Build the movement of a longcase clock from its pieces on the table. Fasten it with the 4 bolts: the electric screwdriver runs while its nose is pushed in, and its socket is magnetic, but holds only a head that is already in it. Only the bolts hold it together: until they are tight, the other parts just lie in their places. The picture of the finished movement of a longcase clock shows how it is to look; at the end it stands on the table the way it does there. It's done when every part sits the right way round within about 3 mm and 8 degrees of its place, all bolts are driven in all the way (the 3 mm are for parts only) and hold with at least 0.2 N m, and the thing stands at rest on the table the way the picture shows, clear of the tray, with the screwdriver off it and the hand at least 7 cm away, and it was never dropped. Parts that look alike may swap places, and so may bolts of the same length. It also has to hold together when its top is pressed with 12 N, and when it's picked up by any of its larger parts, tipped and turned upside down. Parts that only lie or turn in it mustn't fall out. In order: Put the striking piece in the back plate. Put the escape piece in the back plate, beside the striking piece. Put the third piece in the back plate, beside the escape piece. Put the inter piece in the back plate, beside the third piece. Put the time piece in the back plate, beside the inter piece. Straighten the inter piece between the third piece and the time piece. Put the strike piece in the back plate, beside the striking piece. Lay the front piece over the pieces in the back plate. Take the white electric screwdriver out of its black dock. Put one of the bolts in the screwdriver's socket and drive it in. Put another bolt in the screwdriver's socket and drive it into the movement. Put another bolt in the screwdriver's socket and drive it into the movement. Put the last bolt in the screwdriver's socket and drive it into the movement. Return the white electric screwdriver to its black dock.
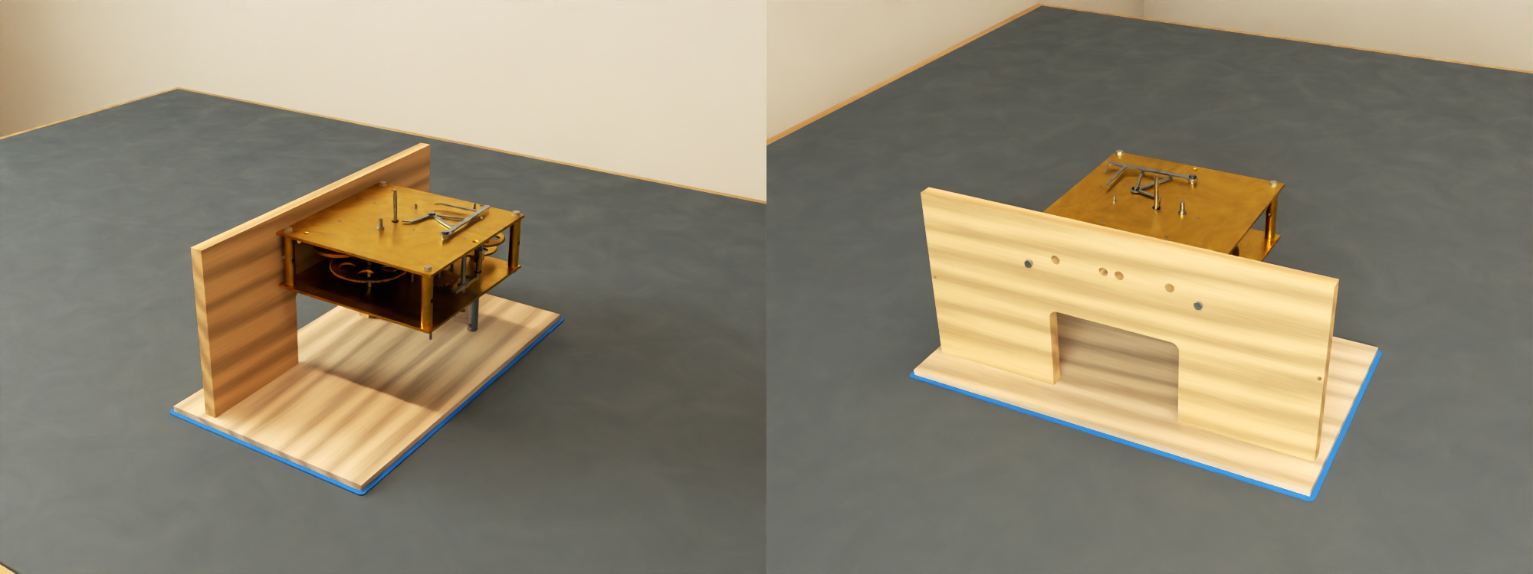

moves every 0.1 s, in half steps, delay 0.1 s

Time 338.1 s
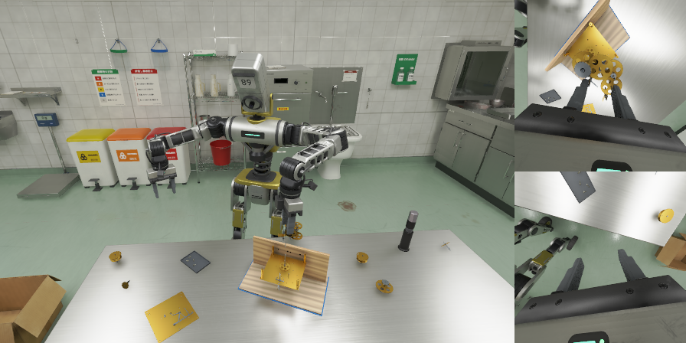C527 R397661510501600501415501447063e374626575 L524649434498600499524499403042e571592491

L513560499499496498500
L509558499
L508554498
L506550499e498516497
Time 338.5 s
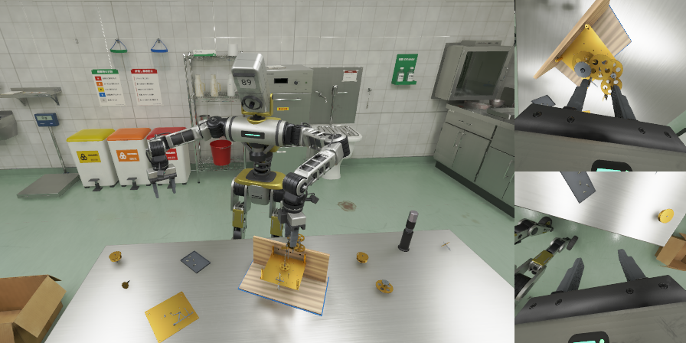C527 R397661510501600501415501447063e374626575 L527663434498600498526499403042e573598490

L504548500
L503542501500498500500
L502534499
L500524500
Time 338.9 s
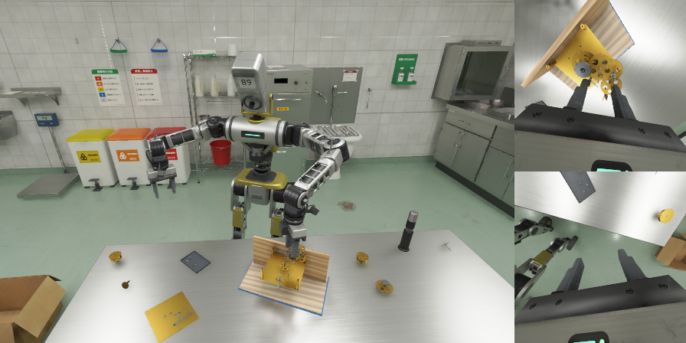C527 R397661510501600501415501447063e374626575 L528674434498600498527499404042e573602490

L500510500
hold
hold
hold
hold
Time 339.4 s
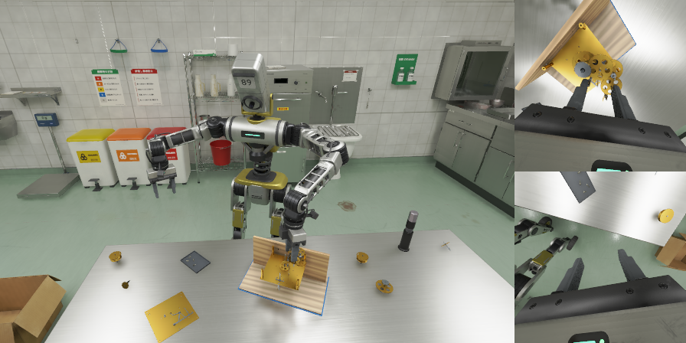C527 R397661510501600501415501447063e374626575 L528677434498600498527499404042e573604489

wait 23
L500500500
L500506500
L500514500
L500516500502500499500
L499514498
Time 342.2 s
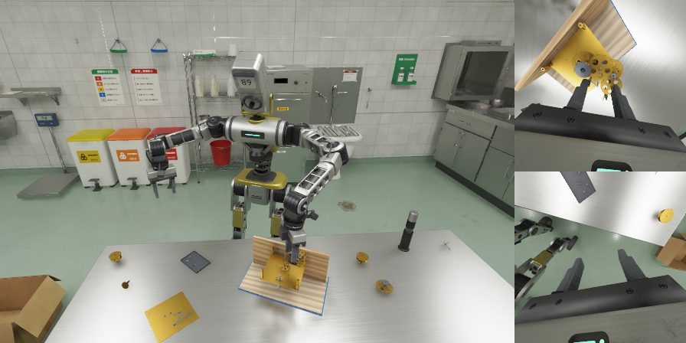C527 R397661510501600501415501447063e374626575 L528678434499600498527499404042e573605489

L500510500
L500506500
L500504500
L500504500
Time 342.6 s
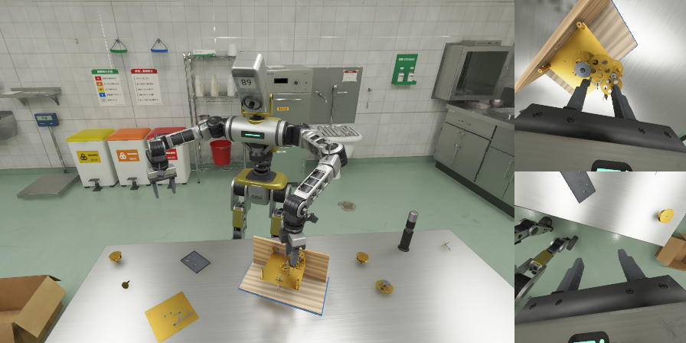C527 R397661510501600501415501447063e374626575 L528681434499600499527499404042e572606489

L500502500
hold
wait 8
L500506500
L501516502
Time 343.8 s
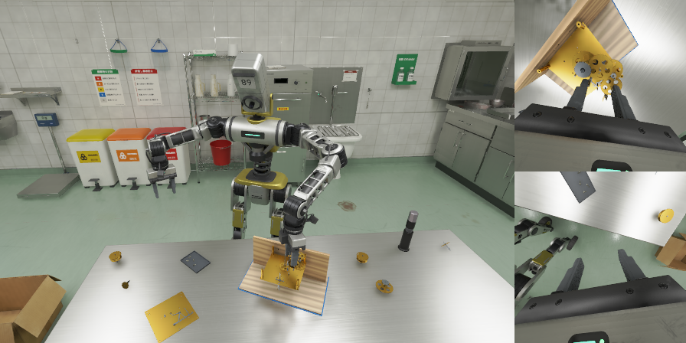C527 R397661510501600501415501447063e374626575 L528681434499600499527499404042e571606489

L501524502501500502500
L501528502
L501528502
L498526501
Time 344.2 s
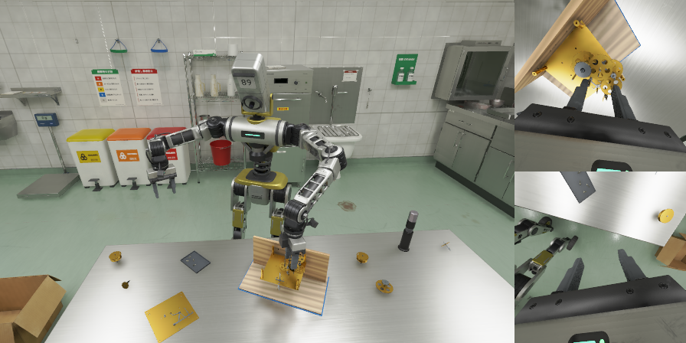C527 R397661510501600501415501447063e374626575 L529686434498600499527500404042e571609489

L499524503
L501524502e495506499
Re500500500 L501526502501500502500
L499524503
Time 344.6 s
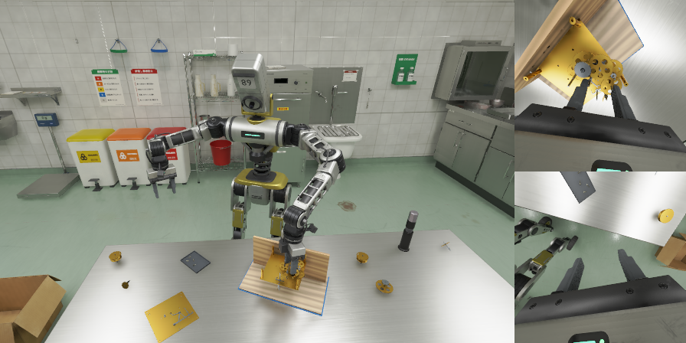C527 R397661510501600501415501447063e374627575 L529692434498600499527499404042e570611488

L498518501
L498512501
L498506501
L499504503
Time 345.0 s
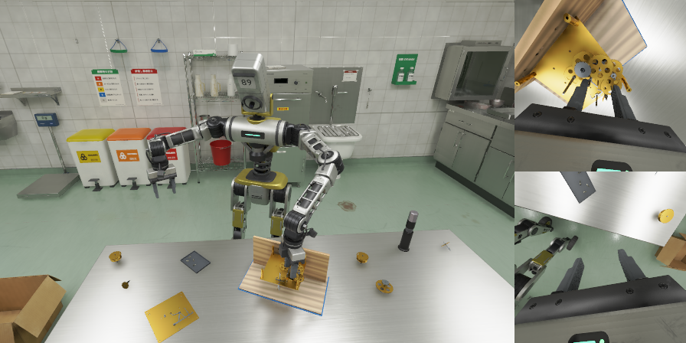C527 R397661510501600501415501447063e375626575 L529696434498600499527500404042e569613488

L501504502
L501504502
L501504502
hold
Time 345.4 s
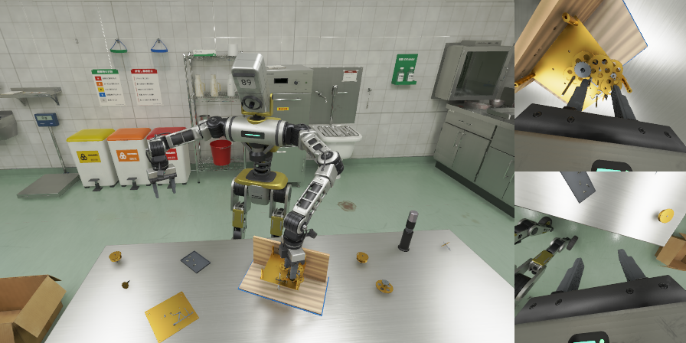C527 R397661510501600501415501447063e374626575 L529697434498600499527500404042e568614488

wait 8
L501502502500500500515
L501500502500500500507
hold
hold
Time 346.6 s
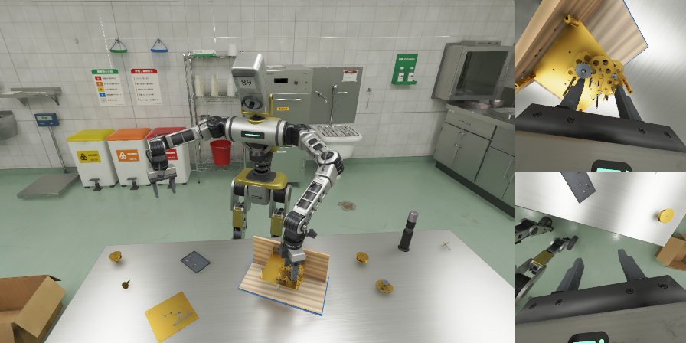C527 R397661510501600501415501447063e374626575 L529697434498600499526500404049e569614488

hold
hold
L500494500
L500486500
L500480500
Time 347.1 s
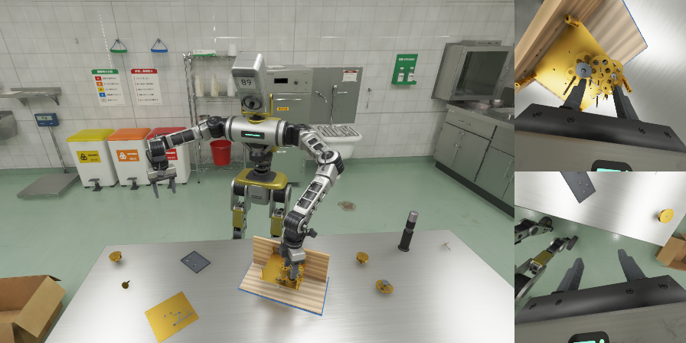C527 R397661510501600501415501447063e374626575 L529696434498600499527500404049e569613488

L500476500
L500466500
L499452498
L501448497
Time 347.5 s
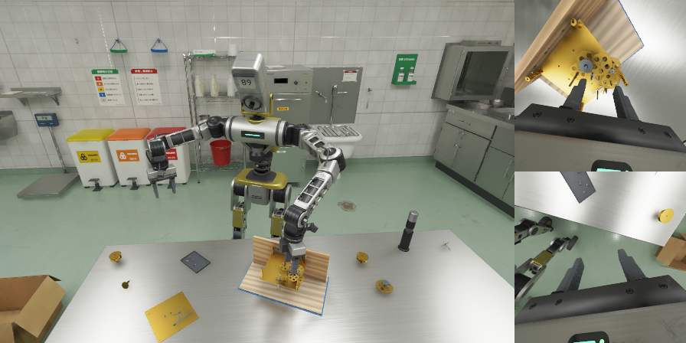C527 R397661510501600501415501447063e374626575 L529690434498600499527500404049e571610489

L500458500
L497474499
L497490499
hold
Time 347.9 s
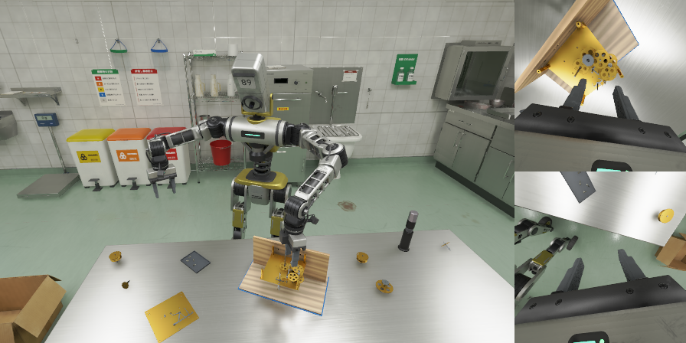C527 R397661510501600501415501447063e374626575 L528682434497600499527500404049e572606489

L500500500
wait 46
L505498501500516500500
L518496503500542500500
L526494505499562498503
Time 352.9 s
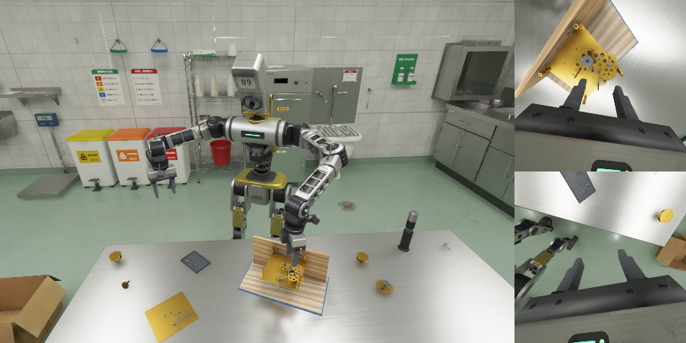C527 R397661510501600501415501447063e374626575 L529681434497600499517500401049e572606489

L530496507497574499500e527496510
L530494507498580501500
L533494508499582498496
L533494508499582498495
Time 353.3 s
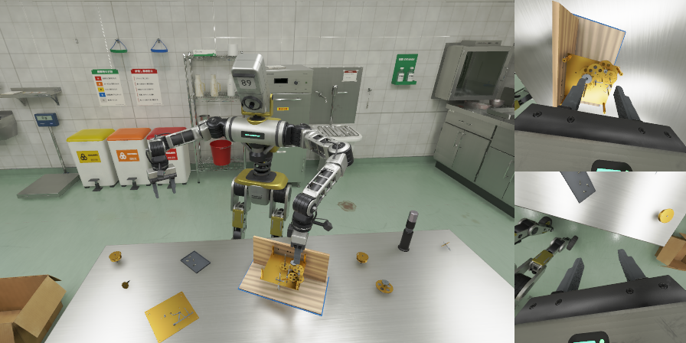C527 R397661510501600501415501447063e374627575 L536680435497600499461498408051e578606491

L532494511499582498500e526496512
L532494511499582498500
L531492509500582500500
L532490506500582500500
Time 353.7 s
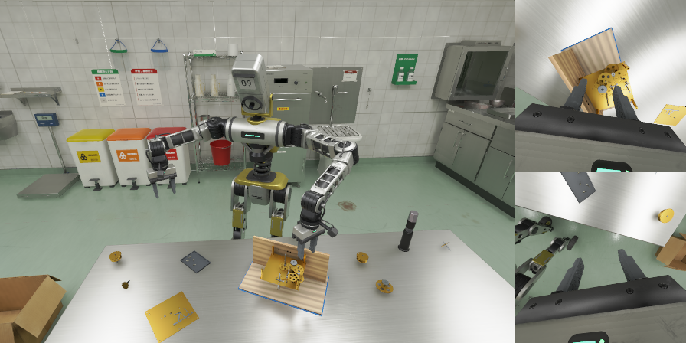C527 R397661510501600501415501447063e374627575 L543678438498600500414498449047e584606494

L532492506497582499500e524494513
L530492507497582499500
L533492508499582498500
L533496508501582497503
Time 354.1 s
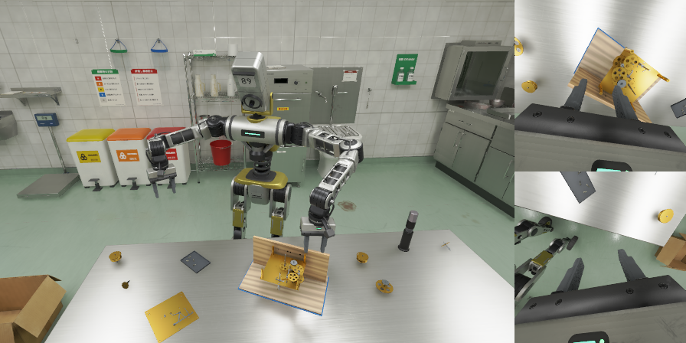C527 R397661510501600501415501447063e375625575 L550676439498600499400498509047e590605497

L530494507500582500500
L533494508500582500496e520496514
Re499506498 L533494508499582498500
L532494506499582498500e518498515
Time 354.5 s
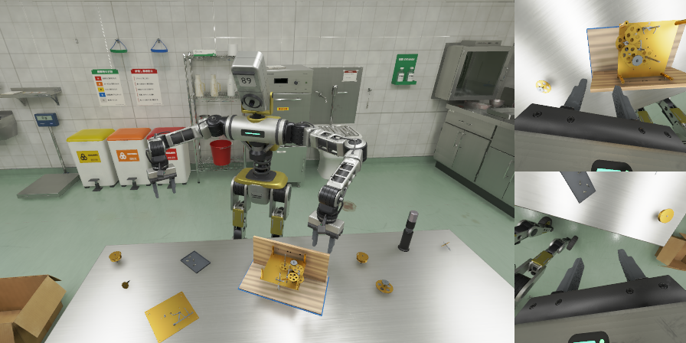C527 R397661510501600501415501447063e375625575 L558675441499600500425499566046e595606500

Re501506497 L533494508500582500500
L533492508500582500500e518494515
Re500504500 L534496510499582498500
L532492506499582498500e517496516
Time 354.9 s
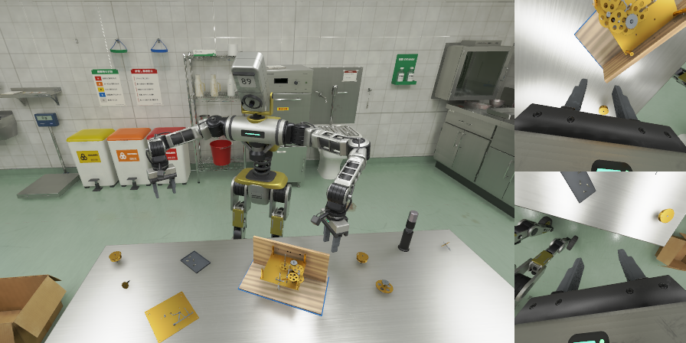C527 R397661510501600501415501447063e375626575 L565673443499600500479500598046e599606504

L532494506500582500503
L531492505500582500500
L533496508501582497497
L528494508500574500500
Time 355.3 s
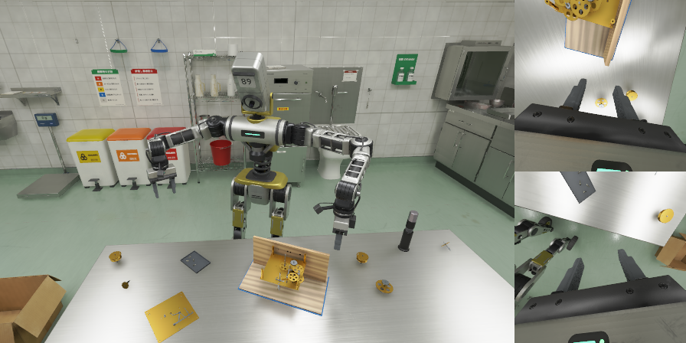C527 R397661510501600501415501447063e375626575 L572672444500600500540500591049e603606508

L522494505500560500500
L514496503500540500500
L505498501500518500500
hold
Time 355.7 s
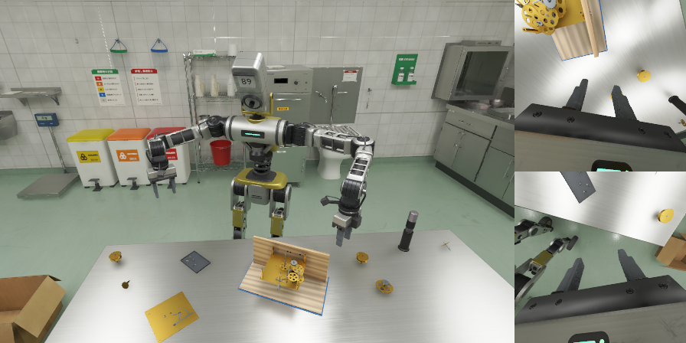C527 R397661510501600501415501447063e375626575 L576671445500600500572500569044e606607510

hold
hold
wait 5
B499500498
R496500505500502500500 L492500495500502500500 B496500490
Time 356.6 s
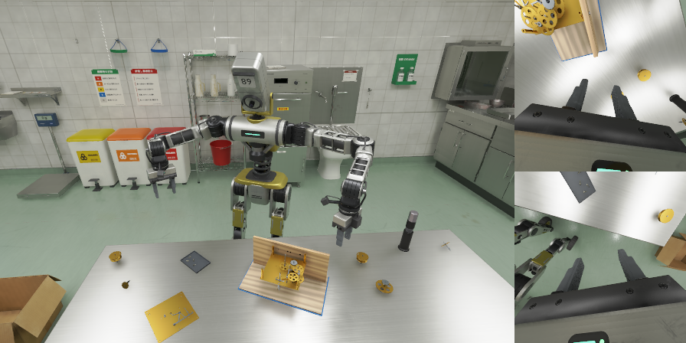C527 R397661510501600501415501447063e375626575 L576671445500600500573500569044e606607510

R487500517500504500500 L477500488500504500500 B491500478
R479500531500508500500 L459498483500508500500e473492474 B486500466
R474500539500510500500 L449498482499510498500 B481501454
R475500541500510500500 L446498481499510498500 B477501444
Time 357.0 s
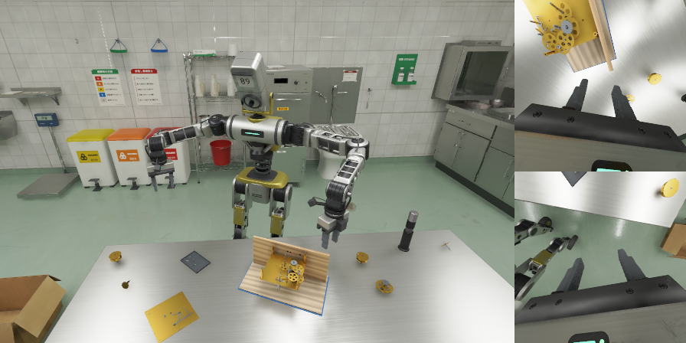C527 R390661527501600501409501458063e374625591 L560671441500600500581499559044e598606504

R480498540500510500500 L450500486500510500500 B474502437
R484498535500508500500 L455500492500508500500 B471502431
R490500527500506500500 L464500494498506501500 B470502427
R494500520500504500500 L473498498498504501500 B470502426
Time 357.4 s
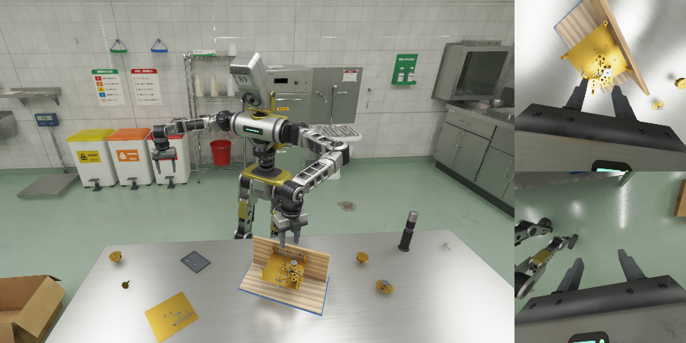C527 R382661571501600501401501483063e382622635 L523672443501600500593499536044e576606493

R497500514 L486500499 B470502427
R501500502 L499502498 B472502431
R502500492500498500500 L511500498 B474502437
R502500480500496500500 L521500497500496500500 B477501444
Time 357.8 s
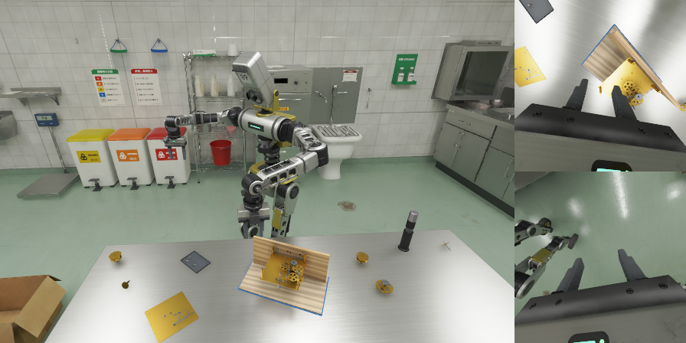C527 R386661611501600500400501507063e402621676 L493671454501600500599499513044e555606491

R502500473500496500500 L531500493500494500500 B481501454
R500500465500494500500 L540500490500494500500 B486500465
R497500457500490500500 L548502487501492502500 B491500477
R497500453500490500500 L554502486501490502500 B496500489
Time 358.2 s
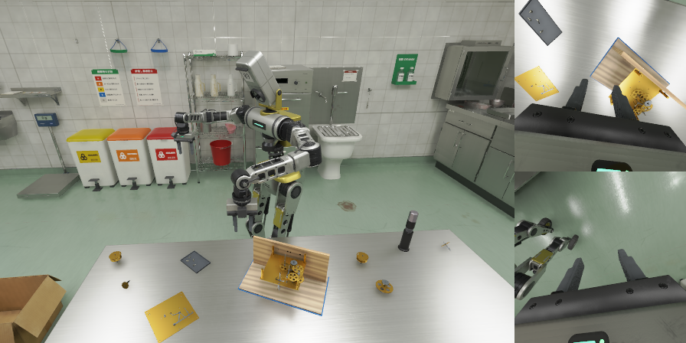C527 R392661627501600500401501515063e416623692 L486671461501600500600499504044e549606492

R500500453502490499500 L556500487500490500500 B504500496
R500500465 L540500490500492500500 B514500493
R496502486500498500500 L511502496 B524500486
R495504508500502500500 L485502502501502497500e487492498 B534499480
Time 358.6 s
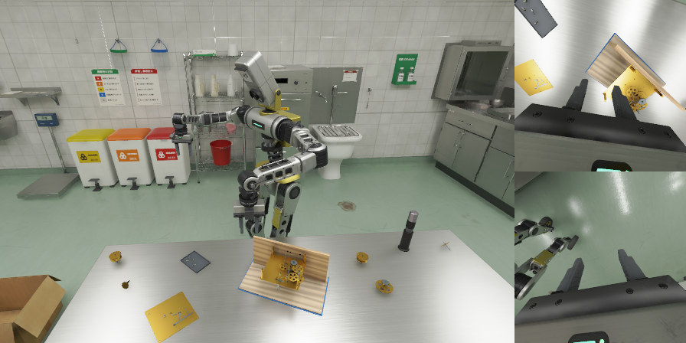C527 R390661620501600500401501512063e413626686 L489671458500600499600501508044e554607491

R500502519500504500500 L475502506501504497500 B543499475
R500502519500504500500 L474502504500504500500 B551499470
R500502516500504500500 L476504503500504500500 B558498467
R502500515 L479500503500504500500 B562498465
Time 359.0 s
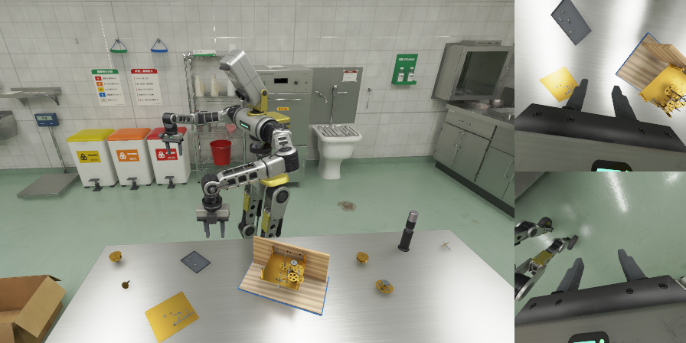C527 R374661624501600500403501523063e405624687 L454671451500600500600500497044e526606479

R501502513500502500500 L483500506500504500500 B564498463
R502500508500502500500 L490498503 B565498462
R501500506 L494500501500502500500 B564498463
R499500503 L498500501 B560498465
